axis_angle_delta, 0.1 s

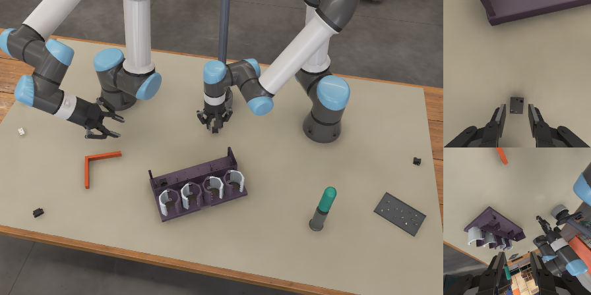R 401 -259 1022, -25 67 -70, -93 3 36, 42. L 158 8 804, 0 0 -100, 33 -94 0, 36. Camera 1122 219 2011, -58 -11 -81, -19 98 0

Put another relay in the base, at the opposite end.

left position: 0.0 0.0 -1.0; rotation: 0.03 0.01 -1.00 3.2
